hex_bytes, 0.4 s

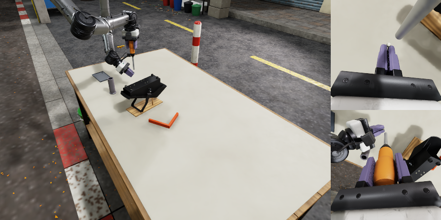R -214 485 1309, 0 100 0, 98 0 -19, 37. L -237 690 1323, 76 63 -17, -22 0 -97, 2. Base. Camera 788, 0 61 80, 100 0 0

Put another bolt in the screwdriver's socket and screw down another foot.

7FC8017FF8007FF7DAFFF8228608348017B27FEFFF800800800
